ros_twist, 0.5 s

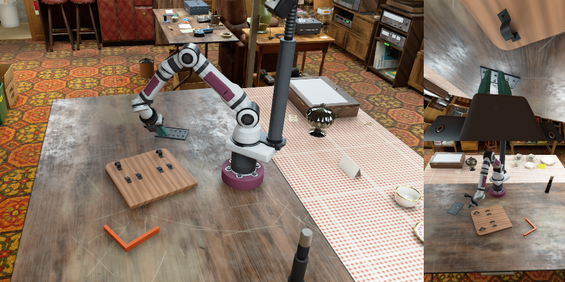R 22 -379 90, -58 -2 -81, 35 -91 -23, 12. Camera 1142 506 932, -74 -42 -52, -51 86 3

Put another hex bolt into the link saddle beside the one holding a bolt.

twist: {linear: {x: -0.164, y: -0.011, z: -0.048}, angular: {x: -0.58, y: 0.55, z: -0.01}}
gripper: {position: 0.012}
